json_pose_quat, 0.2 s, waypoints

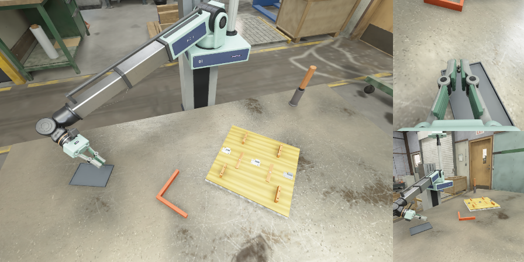R 592 -615 55, 62 65 -43, 77 -60 20, 6. Base. Camera 1029 -334 670, -61 16 -77, 26 96 -1
{"arm": {"position": [0.592, -0.615, 0.055], "rotation": [0.154, -0.736, -0.419, -0.509], "gripper": 0.006}, "base": [0.000, 0.000, 0.000]}

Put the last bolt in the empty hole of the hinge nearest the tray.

{"arm": {"position": [0.600, -0.521, 0.072], "rotation": [0.004, -0.630, -0.640, -0.440]}, "base": [0.000, 0.001, 0.000]}
